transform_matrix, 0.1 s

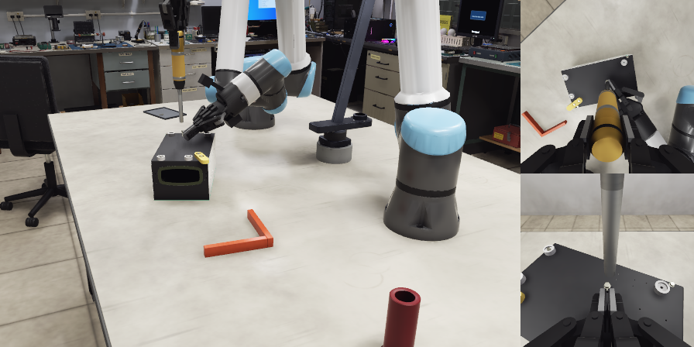R 407 -21 124, 84 0 -54, 0 -100 0, 2. L 432 -23 350, 0 0 -100, -60 -80 0, 30. Camera 755 1112 471, -40 -84 -36, -91 42 1
right matrix: 0.540 -0.004 0.842 0.407 -0.003 -1.000 -0.003 -0.021 0.842 -0.001 -0.540 0.124; gripper: 0.002
left matrix: 0.800 -0.600 0.004 0.432 -0.600 -0.800 0.000 -0.023 0.003 -0.003 -1.000 0.350; gripper: 0.030

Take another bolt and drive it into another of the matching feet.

right matrix: 0.538 -0.004 0.843 0.407 -0.002 -1.000 -0.004 -0.021 0.843 0.000 -0.538 0.124; gripper: 0.000
left matrix: 0.800 -0.600 0.001 0.432 -0.600 -0.800 0.002 -0.020 0.000 -0.003 -1.000 0.342; gripper: 0.000
